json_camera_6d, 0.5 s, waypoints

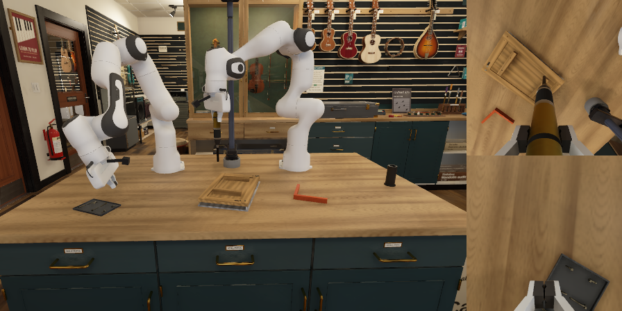R -474 113 1046, 38 85 37, 13 35 -93, 2. L -71 -160 1140, 0 97 26, -45 -23 86, 31. Camera 463, -1 -97 -26
{"right": {"position": [-0.474, 0.113, 1.046], "rotation": [0.918, -0.396, -0.023, 0.129, 0.352, -0.927], "gripper": 0.002}, "left": {"position": [-0.071, -0.160, 1.140], "rotation": [-0.891, 0.122, -0.438, -0.455, -0.230, 0.860], "gripper": 0.031}}

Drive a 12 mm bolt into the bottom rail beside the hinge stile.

{"right": {"position": [-0.400, 0.087, 1.067], "rotation": [0.625, -0.082, -0.776, -0.479, 0.745, -0.465], "gripper": 0.000}, "left": {"position": [-0.179, -0.189, 1.093], "rotation": [-0.901, 0.115, -0.418, -0.433, -0.233, 0.871], "gripper": 0.000}}
